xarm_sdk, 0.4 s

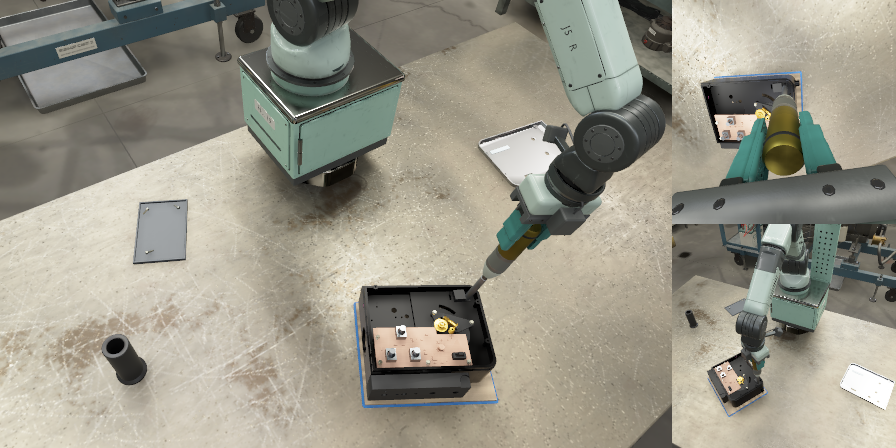R 490 18 244, -11 -9 -99, 42 90 -13, 33. Camera 662 -489 829, -46 40 -80, 57 82 8
arm.set_servo_cartesian([490.3, 17.8, 244.4, -172.6, -3.7, 154.2])
arm.set_gripper_position(300)

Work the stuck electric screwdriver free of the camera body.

arm.set_servo_cartesian([490.3, 18.0, 245.4, -171.7, -3.4, 154.2])
arm.set_gripper_position(0)
